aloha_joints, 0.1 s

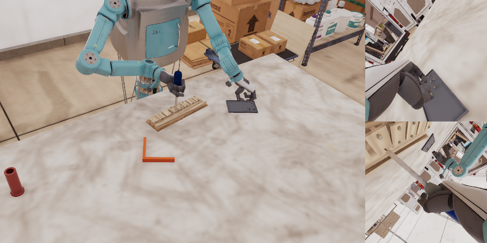R joints 63 50 -95 125 -43 -63 13, 533 -156 165, 94 -33 -5, 33 94 -1, 0, tips 37 63 103, 19 34 73, 5 33 72. L joints 54 7 -40 71 -6 -100 81, 615 182 43, 0 0 -100, -60 -80 0, 0, tips 18 -36 106, 18 -58 108, 6 -44 74. Torso joints 259. Base. Camera 1548 -922 1060, -61 47 -64, 57 82 6
[0.946, 0.118, -0.702, 1.247, -0.098, -1.744, 1.411, 0.00, 0.018, -0.036, 0.106, 0.018, -0.058, 0.108, 0.006, -0.044, 0.074, 1.092, 0.869, -1.655, 2.188, -0.746, -1.106, 0.230, 0.00, 0.037, 0.063, 0.103, 0.019, 0.034, 0.073, 0.005, 0.033, 0.072, 0.259, 0.000, 0.000, 0.000]

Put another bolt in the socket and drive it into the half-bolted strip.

[0.947, 0.118, -0.702, 1.246, -0.098, -1.744, 1.411, 0.00, 0.018, -0.036, 0.106, 0.018, -0.058, 0.108, 0.006, -0.044, 0.074, 1.083, 0.866, -1.657, 2.181, -0.758, -1.106, 0.238, 0.00, 0.035, 0.066, 0.102, 0.022, 0.046, 0.055, 0.005, 0.044, 0.058, 0.258, 0.000, 0.000, 0.000]
